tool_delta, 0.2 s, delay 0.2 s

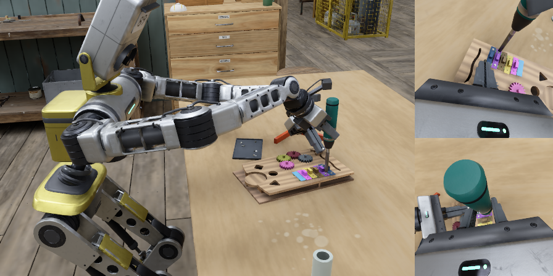R 321 521 1090, 67 71 22, 32 0 -95, 33. L 320 617 1175, 39 64 -66, -86 1 -51, 2. Base. Camera 691, -2 43 90, 100 4 0

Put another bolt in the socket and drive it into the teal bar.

R519481466502500498468 L493566458500500500498 B500500500
